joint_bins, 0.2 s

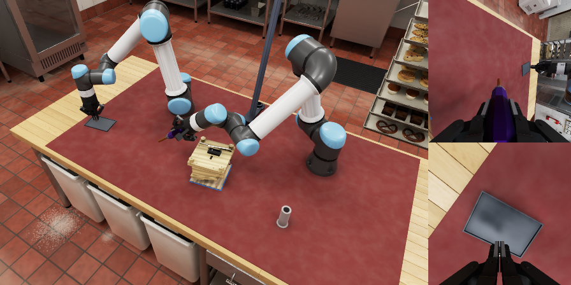R joints -56 11 122 133 89 84, 432 -723 66, 0 3 -100, -64 77 3, 1. L joints 36 20 108 159 54 46, 419 -177 208, 0 -72 -69, 0 -69 72, 30. Camera 1221 484 1143, -62 -36 -70, -52 86 2

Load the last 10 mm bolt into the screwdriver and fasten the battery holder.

134 117 134 112 121 117 0 128 128 128 128 128 128 61
